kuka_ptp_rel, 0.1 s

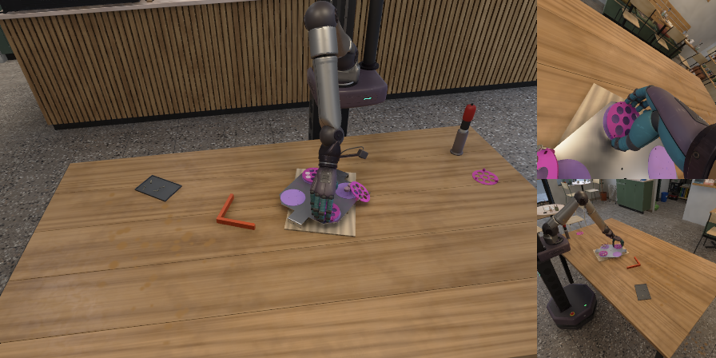R joints 31 53 17 100 45 -15 -49, 598 -159 43, 3 3 -100, 92 -39 2, 74, tips 15 3 124, 21 91 125, 4 92 125, -12 88 122, -27 84 111. Torso joints 684. Base. Camera 1454 -401 877, -78 5 -62, 10 99 -4

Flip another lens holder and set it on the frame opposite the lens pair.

GRIP(58.8)
SET_thumb({thumb_x 1.1, thumb_y 0.0, thumb_z 0.2})
